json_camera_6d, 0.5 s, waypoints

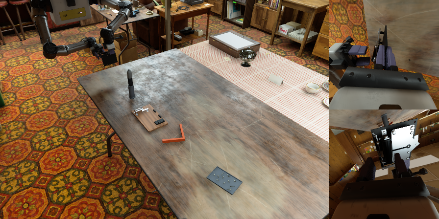R -494 -424 2033, 57 69 -45, 82 -48 31, 49. L -401 -436 1969, 1 55 84, 39 77 -51, 4. Base. Camera 1083, -2 -79 -62
{"right": {"position": [-0.494, -0.424, 2.033], "rotation": [0.008, 0.547, 0.837, 0.822, -0.481, 0.306], "gripper": 0.049}, "left": {"position": [-0.401, -0.436, 1.969], "rotation": [0.922, -0.331, 0.202, 0.388, 0.767, -0.511], "gripper": 0.004}, "base": [0.000, 0.000, 0.000]}

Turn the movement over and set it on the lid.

{"right": {"position": [-0.491, -0.420, 2.030], "rotation": [0.008, 0.547, 0.837, 0.822, -0.481, 0.306], "gripper": 0.049}, "left": {"position": [-0.405, -0.438, 1.968], "rotation": [0.931, -0.307, 0.199, 0.366, 0.784, -0.501], "gripper": 0.000}, "base": [0.000, 0.000, 0.000]}
